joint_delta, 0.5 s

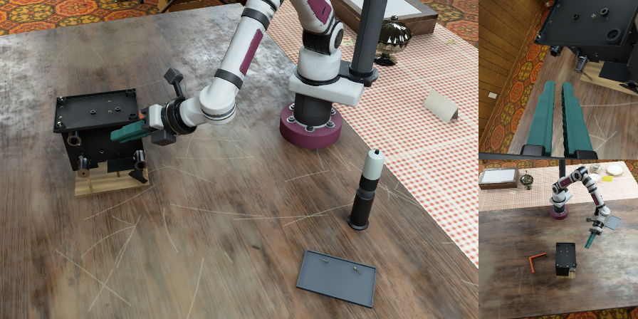R joints 8 39 94 -94 69 -24, 461 -269 214, 11 -85 -51, -68 31 -67, 9. Camera 1024 250 795, -68 -31 -66, -42 91 1

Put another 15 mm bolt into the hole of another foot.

R408433522679523788501
